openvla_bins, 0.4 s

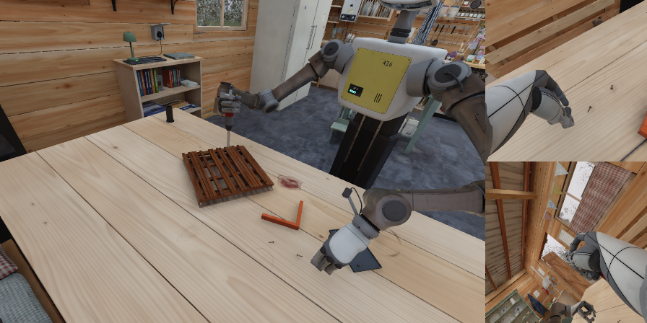R 12 -202 750, 80 19 -57, -60 9 -80, 0, tips 25 83 120, 25 84 100, 6 44 75, -12 36 69. L 209 272 616, -27 66 70, 72 -35 60, 0, tips 18 -41 122, 19 -61 123, 7 -47 81, -11 -43 71. Base. Camera 605, 9 -82 -57

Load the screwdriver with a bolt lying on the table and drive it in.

128 127 129 127 128 129 1 128 128 128 128 128 128 128 128 128 128 128 128 128 129 129 128 128 128 0 128 128 128 128 128 128 128 128 128 128 128 128 128 128 128
